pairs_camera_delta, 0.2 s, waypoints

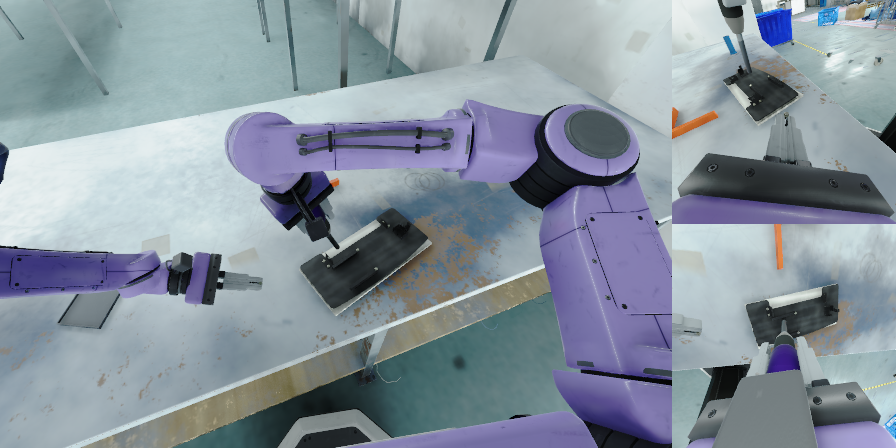R -34 -7 531, 24 39 89, 74 -67 9, 37. L -164 122 607, 93 16 32, -5 95 -31, 2. Base. Camera 632, 0 -62 -78

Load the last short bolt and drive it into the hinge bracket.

R: position x=-53 y=+5 z=-54 rotation rx=-12.3 ry=-12.1 rz=+9.6 grip=-36 | L: position x=+56 y=-4 z=-1 rotation rx=-19.8 ry=+4.1 rz=-14.4 grip=+3 | base forward=+0 left=+0 turn_left=+0.0
